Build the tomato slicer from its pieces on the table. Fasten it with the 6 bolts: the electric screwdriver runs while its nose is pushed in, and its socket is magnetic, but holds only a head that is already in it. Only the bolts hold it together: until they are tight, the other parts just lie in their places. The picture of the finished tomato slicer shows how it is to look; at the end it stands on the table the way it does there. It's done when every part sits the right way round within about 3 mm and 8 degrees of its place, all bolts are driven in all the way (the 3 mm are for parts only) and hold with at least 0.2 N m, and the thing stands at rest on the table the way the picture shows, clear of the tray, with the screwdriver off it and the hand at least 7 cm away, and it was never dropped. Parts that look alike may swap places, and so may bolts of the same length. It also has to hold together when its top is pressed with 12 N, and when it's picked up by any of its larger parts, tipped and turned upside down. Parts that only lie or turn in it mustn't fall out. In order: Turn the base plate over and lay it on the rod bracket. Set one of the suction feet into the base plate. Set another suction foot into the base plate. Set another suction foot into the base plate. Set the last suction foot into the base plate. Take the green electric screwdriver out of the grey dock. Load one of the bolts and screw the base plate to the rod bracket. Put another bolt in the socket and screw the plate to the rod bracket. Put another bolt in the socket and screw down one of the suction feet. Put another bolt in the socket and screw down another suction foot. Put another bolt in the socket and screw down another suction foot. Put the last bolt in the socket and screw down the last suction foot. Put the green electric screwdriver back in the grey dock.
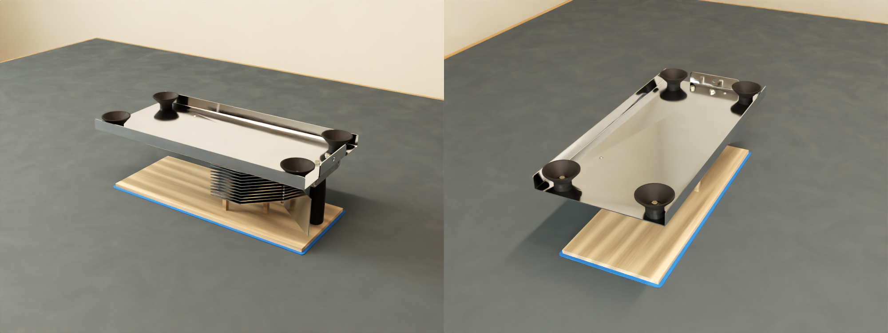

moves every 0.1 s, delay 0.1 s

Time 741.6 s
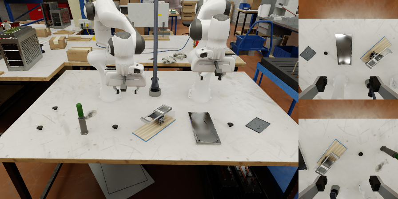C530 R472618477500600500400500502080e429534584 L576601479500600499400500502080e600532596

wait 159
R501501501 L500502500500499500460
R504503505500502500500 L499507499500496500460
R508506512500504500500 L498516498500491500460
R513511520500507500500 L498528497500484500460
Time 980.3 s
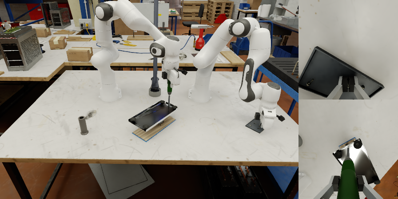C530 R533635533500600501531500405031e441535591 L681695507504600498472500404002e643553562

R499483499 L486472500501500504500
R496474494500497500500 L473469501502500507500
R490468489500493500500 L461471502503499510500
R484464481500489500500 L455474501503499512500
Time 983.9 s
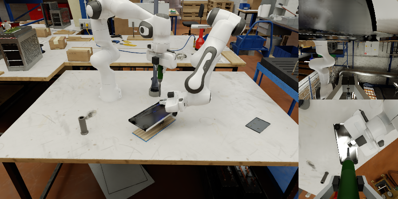C530 R516604513500600501567501426031e429532594 L516653513404522519481500402002e610545555

hold
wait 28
R500503500
R500508499
R500511499
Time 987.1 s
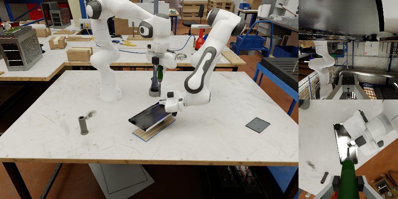C530 R516604513500600500567500426031e429532594 L516653513404522519481500402002e610545555

R500510500
R500507500 L500499500
R500504500500501499500
R500502500500504499500
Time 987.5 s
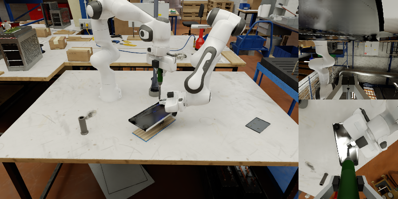C530 R516609513500600501567501426031e430533593 L516653513404522519481500402002e610545555

R500501499500508500500
R501501500500511500500
R501501501500512500500
R501501502500511500500
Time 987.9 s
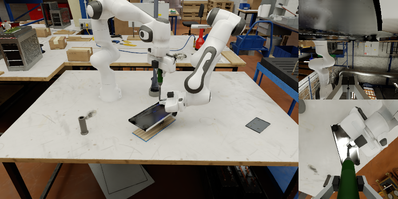C530 R516609512500600501559501419031e430533593 L516653513404522519481500402002e610545555

R500501502500511500500
R499501502500512500500
R498502501500512500500
R498501499500511500500
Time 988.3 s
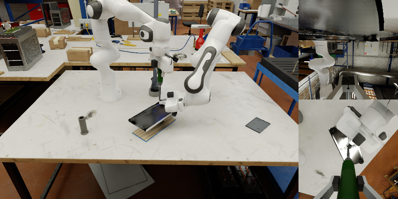C530 R516609513500600500545500411031e430532593 L516653513404522519481500402002e610545555

R499501498501511500500
R500501498500511500500
R501500499500511500500
R501500500499511500500
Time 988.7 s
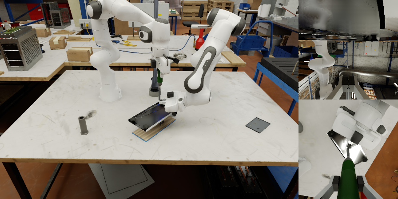C530 R516610513501600501529501404031e430533593 L516653513404522519481500402001e610545555

R501500500499512500500 L500500500
R501500500500512500500
R500500500500511500500
R499500500500511500500
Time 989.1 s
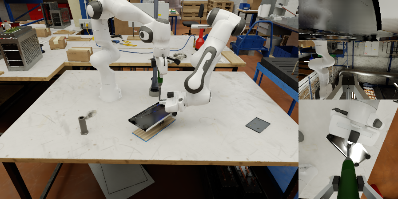C530 R516610513500600501510501400031e430533593 L516653513404522519481500402002e610545555

R499500500500511500500
R499500499500511500500
R500500500500512500500
R500500499500517500500
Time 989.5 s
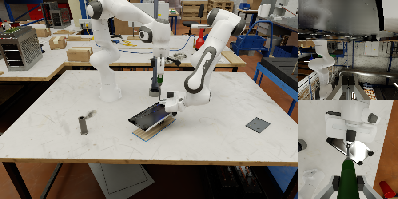C530 R516610513500600501493501400031e430533593 L516653513404522519481500402002e610545555

R500500500499523500500
R500500500499527500500
R500499500500527500500
R500500499500527500500
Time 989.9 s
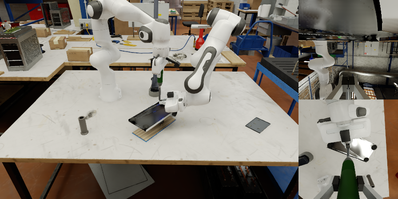C530 R516610513500600500461500408031e430532594 L516653513404522519481500402002e610545555

R500500500500527500500
R499500500500527500500
R499500500500527500500
R500500500500527501500
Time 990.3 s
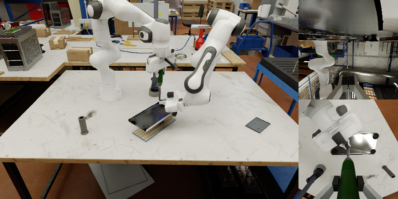C530 R516610513500600500427501431031e430533594 L516653513404522519481500402002e610545555

R500500500500527501500
R499500500500527500500
R499500499500527500500
R500500500500518501500
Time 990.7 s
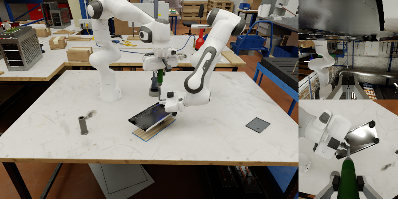C530 R516610513500600500406501467031e430532594 L516653513404522519481500402002e610545555

R500500500500507501500
hold
hold
hold
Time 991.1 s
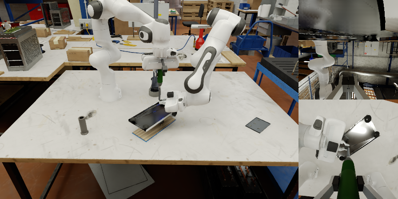C530 R516610513500600501401500483030e431533594 L516653513404522519481500402001e610545555

hold
hold
hold
hold
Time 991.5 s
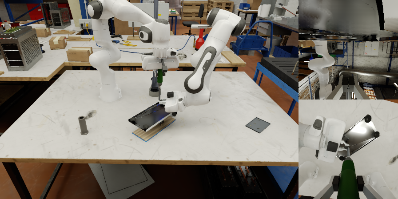C530 R516610513500600501401500483031e431533594 L516653513404522519481500402001e610545555

hold
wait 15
L500500500500500500514
L500500500500500500508
hold
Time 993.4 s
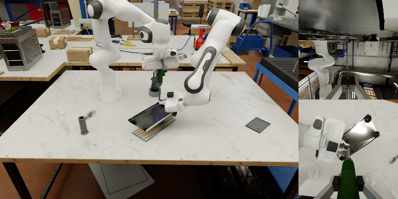C530 R515610513500600501401500483031e431533594 L516653513404522519481500402012e610545555

hold
R500498500 L501500500
R500494500 L506499499
R501491502 L514497497
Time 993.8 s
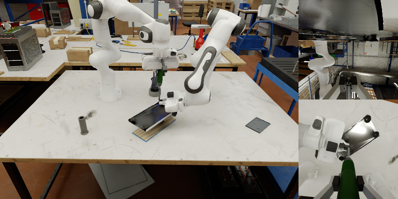C530 R515610513499600500401500483031e431533594 L516653513404522519481500402010e610545555

R504496508 L526494495499500500500
R507505516 L537494494496501500500
R512515527 L544499495489503498500
R516521534 L546504497481505496500
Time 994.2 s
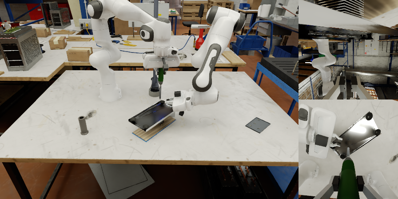C530 R518610517500600500401500483031e430532595 L528651511404523518480496402010e610542561

R518525537 L546508498474508495500
R518526536 L546511497470510494500
R516525533 L547513498469512493500
R512522526 L548514498469514493500
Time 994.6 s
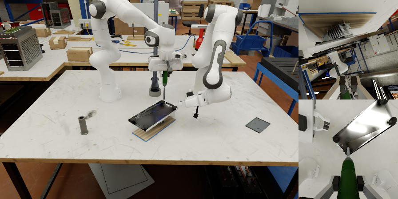C530 R525621533499600500401499483031e431532597 L548654510409537517467461414010e609538568

R506518515 L549515496469515492500
R502514506 L548515496470516492500
R500508501 L547514496471518492500
L547512497472519492500
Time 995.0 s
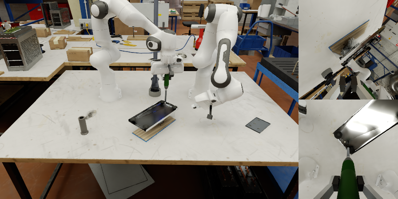C530 R528628538500600500401500483031e433533597 L569660508418554516446433449010e610537572

L548512496472520492500
L548513496473521492500
L548514497475522491500
L547513498476523491500
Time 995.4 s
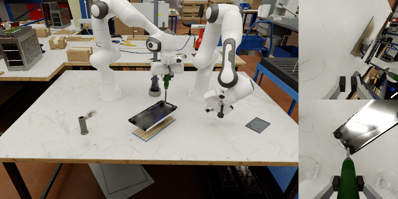C530 R528629538500600500401500483031e433533597 L586665507427567514431428491010e612537573

L547513498477524491500
L547514498478525491500
L548514497479526490500e516503499
L549513497480527490500
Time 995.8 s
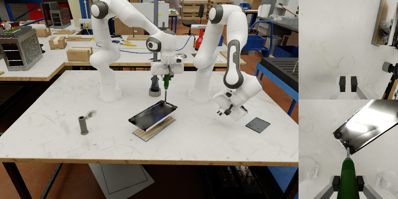C530 R528629538500600500401500483031e433533597 L609671506443581512430444545010e616537572

L549513497481528490500
L548514497483529490500
L548515497484529490500
L548514496485529489500
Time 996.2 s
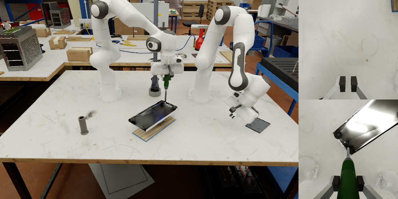C530 R528629538500600500401500483031e433533597 L630677505459591509452470583010e624539572

L548513496487530489500
L548512496488531489500
L549512497490531488500
L548512497491531488500
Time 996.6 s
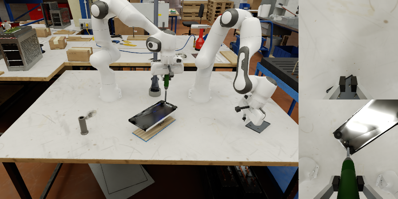C530 R528629538500600500401500483031e433533597 L650682503477597505492493599010e632543570

L544512498493529489500
L538511499495525490500
L528508498496519492500
L518505498498512495500
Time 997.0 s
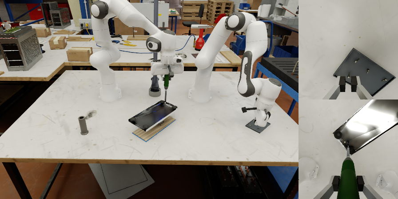C530 R528629538500600500401500483031e433533597 L668687503493600503531500595010e639547568

L508502499499506497500
L502501500
hold
hold
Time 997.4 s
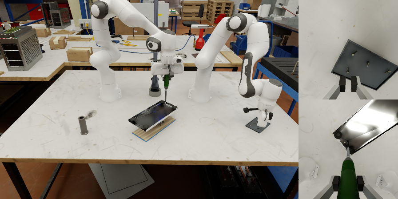C530 R528629538500600500401500483031e433533597 L671688502496600502539500592010e641549568

hold
hold
hold
hold
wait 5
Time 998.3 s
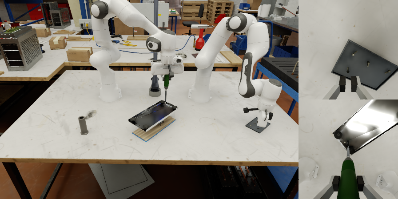C530 R528629538500600500401500483031e433533597 L671688502496600502539500592010e641549567

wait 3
R501501500
R501503500
R500505500
R500505499
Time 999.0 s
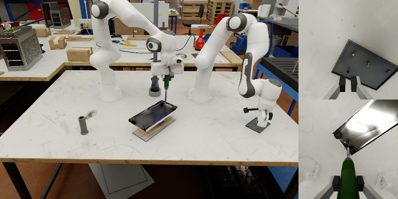C530 R528630538499600500401500483031e434533596 L671688502496600502539500592010e641549567

R500504499
hold
R500501500
R500501500
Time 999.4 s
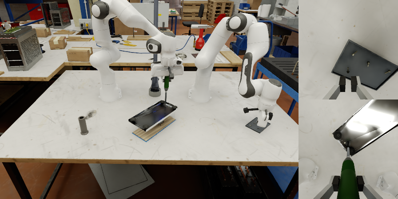C530 R528631538500600500401500483031e434533596 L671688502496600502539500592010e641549567

R500501500
hold
R500501500
hold
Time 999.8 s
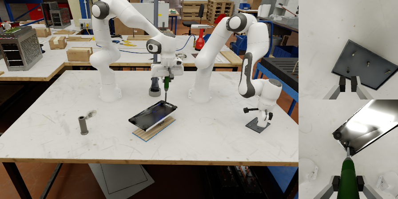C530 R528632538500600500401500483031e435533596 L671688502496600502539500592010e641549567

R500501499
R500501499
hold
R500501500
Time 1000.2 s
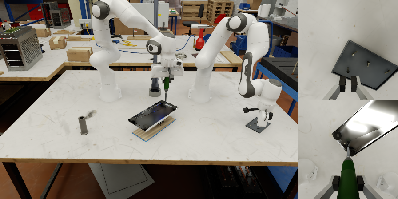C530 R528633538499600501401500483031e435533595 L671688502496600502539500592010e641549567

R500501500
R500501500
R500501500
R500501500
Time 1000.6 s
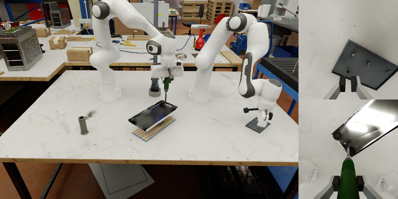C530 R528633538499600501401500483031e435533595 L671688502496600502539500592010e641549567

R500501500
R500499500
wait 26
R500501500
R500503500
R500505500
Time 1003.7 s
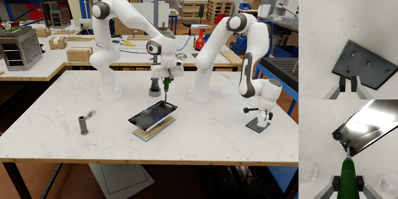C530 R528633538499600501401500483031e435533595 L671688502496600502539500592010e641549567

R500505500499500499500
hold
R500504500
hold
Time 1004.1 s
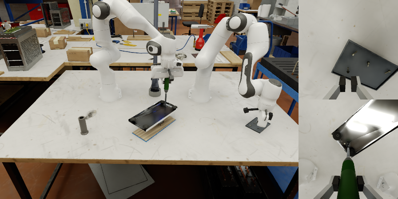C530 R528634538499600500401499483031e436533595 L671688502496600502539500592010e641549567

R500505500
hold
R500505500
hold
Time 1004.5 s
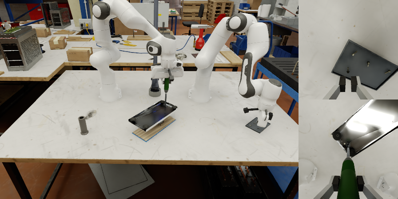C530 R528634538499600500401499483031e436533595 L671688502496600502539500592010e641549567

R500505500
R500505500
hold
hold
